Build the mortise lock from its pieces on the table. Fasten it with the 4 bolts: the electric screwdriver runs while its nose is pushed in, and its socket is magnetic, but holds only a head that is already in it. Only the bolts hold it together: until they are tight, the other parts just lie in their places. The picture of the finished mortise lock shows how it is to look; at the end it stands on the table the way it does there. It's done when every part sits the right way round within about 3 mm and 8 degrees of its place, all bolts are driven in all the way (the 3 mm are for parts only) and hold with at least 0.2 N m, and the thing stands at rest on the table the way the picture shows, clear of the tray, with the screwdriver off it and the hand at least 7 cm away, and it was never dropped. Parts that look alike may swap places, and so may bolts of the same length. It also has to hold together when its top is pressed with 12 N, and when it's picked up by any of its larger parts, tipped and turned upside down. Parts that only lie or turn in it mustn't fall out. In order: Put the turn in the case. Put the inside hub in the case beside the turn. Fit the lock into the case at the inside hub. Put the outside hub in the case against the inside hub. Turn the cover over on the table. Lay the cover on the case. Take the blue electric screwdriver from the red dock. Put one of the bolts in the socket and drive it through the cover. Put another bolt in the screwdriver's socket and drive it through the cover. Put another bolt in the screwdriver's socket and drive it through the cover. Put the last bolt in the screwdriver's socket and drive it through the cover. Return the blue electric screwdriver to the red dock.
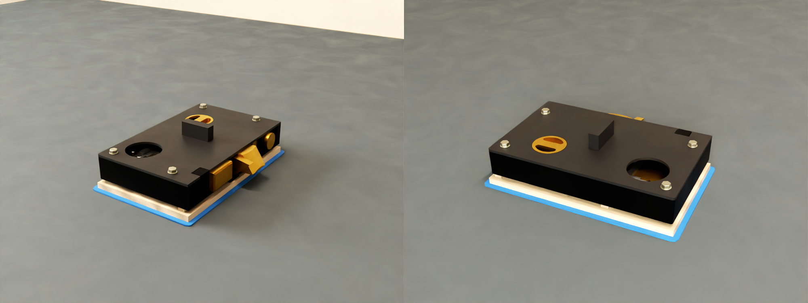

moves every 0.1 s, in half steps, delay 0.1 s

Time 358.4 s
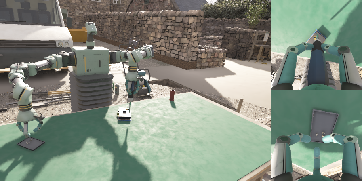C520 R365647459500600500433500426036t500474632i522513632m478513632e327578518 L498607533500600499472499404026t500522644i518491644m480490645e524547600

Lt501471482
Lt501471482
Lt501471482
Lt501471482
Lt501471482i473525475
Lt501471482
Lt501471482
Lt501471482
Lt501471482
Lt501471482
Lt501471482
Lt501471482
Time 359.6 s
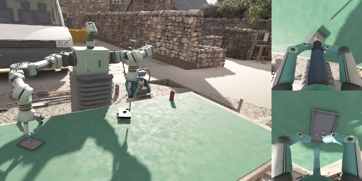C520 R365647459500600500433500426036t500474632i522513632m478513632e327578518 L498607533500600499472499404026t500522644i518492644m480490645e524547600

L501496504t501471482
L501500504t501471482
L503504506t501471482
L503508506t501471482
L505510507t501471482
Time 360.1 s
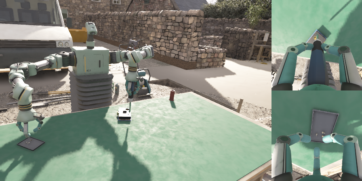C520 R365647459500600500433500426036t500474632i522513632m478513632e327578518 L498608533500600499472500404026t500522644i518492644m480490645e524548600

L503512506t501471482m524521482
L503512506t501471482
L501512504t501470482
L501510504t501470482
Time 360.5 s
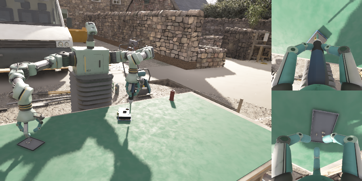C520 R365647459500600500433500426036t500474632i522513632m478513632e327578518 L499611534500600499472499404026t500522644i518492644m480490645e525550600

L501508504t501471482
L501506504t501471482
L501506504t501471482
L501504504t501470482
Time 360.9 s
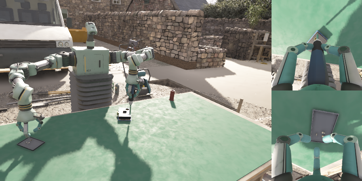C520 R365647459500600500433500426036t500474632i522513632m478513632e327578518 L499613534500600499472500404026t500522644i518492644m480490645e525551600

L501502504t501470481
L501502504t501471482
L501502504t501471482
L501502504t501471482
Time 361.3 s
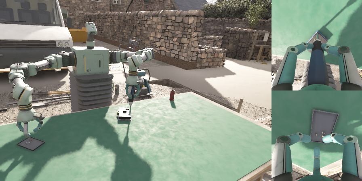C520 R365647459500600500433500426036t500474632i522513632m478513632e327578518 L499615534500600499472499404026t500522644i518492644m480490645e526552600

Lt501470481
Lt501470481
Lt501471482
Lt501471482
Lt501471481
Lt501471481
Lt501470481
Lt501470481
L500498502t501470481
Lt501470481
Lt501470481
Lt501470481
Lt501470481m523521482
Lt501470481
